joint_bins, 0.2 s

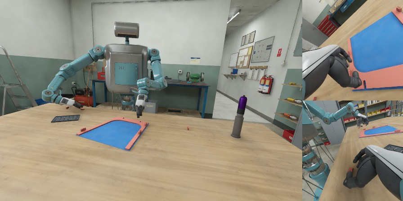R joints 31 56 -53 57 -48 86 118, 301 -339 27, -66 49 -58, 59 81 1, 21, tips 17 22 107, 17 72 108, 6 44 74. L joints 39 13 -38 81 10 -68 33, 585 117 53, 1 -2 -100, -100 7 -2, 21, tips 17 -21 106, 17 -72 108, 6 -44 74. Torso joints 319. Base. Camera 1373 117 353, -97 9 -24, 8 100 4

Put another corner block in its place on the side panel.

123 126 127 131 128 121 126 56 128 128 128 128 128 128 128 128 128 128 128 128 128 128 128 128 57 128 128 128 128 128 128 128 128 128 128 128 128 128
